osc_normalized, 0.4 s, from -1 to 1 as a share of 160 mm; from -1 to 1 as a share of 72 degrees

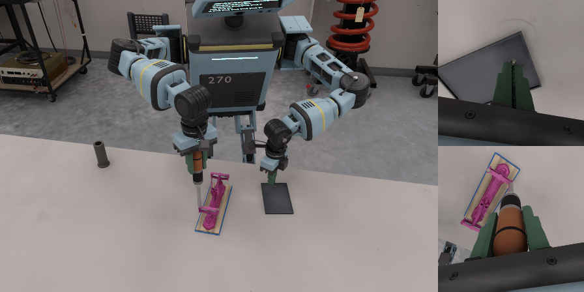R 610 -165 245, 1 1 -100, 46 -89 0, 30. L 475 100 45, 0 0 -100, -75 67 0, 2. Base. Camera 1341 -170 861, -80 7 -60, 9 100 0

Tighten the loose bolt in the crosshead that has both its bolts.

[0.000, 0.000, 0.000, 0.000, 0.000, 0.000, 1.00, 0.000, 0.000, 0.000, 0.000, 0.000, 0.000, 0.99, 0.000, 0.000, 0.000]
